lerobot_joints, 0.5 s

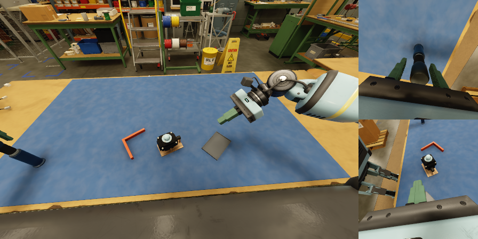R joints 105 62 -88 106 -48 63 -70, 448 -186 999, -14 76 -64, 98 18 0, 0. L joints 101 79 -82 66 -90 86 -103, 438 667 931, 0 -1 -100, -100 0 0, 60. Torso joints 441. Base. Head -4 50. Camera 172 -5 1349, 64 -5 -77, -7 -100 0
{"right_j1.pos": 105.1, "right_j2.pos": 62.2, "right_j3.pos": -88.0, "right_j4.pos": 105.6, "right_j5.pos": -48.3, "right_j6.pos": 62.6, "right_j7.pos": -69.8, "right_grip.pos": 0, "left_j1.pos": 101.1, "left_j2.pos": 78.7, "left_j3.pos": -82.0, "left_j4.pos": 66.1, "left_j5.pos": -90.0, "left_j6.pos": 86.1, "left_j7.pos": -102.7, "left_grip.pos": 54, "t1.pos": 440.8, "forward.pos": 0.0, "left.pos": 0.0, "turn_left.pos": 0.0, "pan.pos": -4.1, "tilt.pos": 49.9}

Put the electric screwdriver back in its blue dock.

{"right_j1.pos": 105.1, "right_j2.pos": 62.3, "right_j3.pos": -88.0, "right_j4.pos": 105.7, "right_j5.pos": -48.3, "right_j6.pos": 62.6, "right_j7.pos": -69.9, "right_grip.pos": 0, "left_j1.pos": 102.7, "left_j2.pos": 79.2, "left_j3.pos": -80.8, "left_j4.pos": 66.9, "left_j5.pos": -90.9, "left_j6.pos": 88.7, "left_j7.pos": -102.4, "left_grip.pos": 54, "t1.pos": 441.0, "forward.pos": -0.1, "left.pos": 0.1, "turn_left.pos": 0.0, "pan.pos": -4.1, "tilt.pos": 50.0}
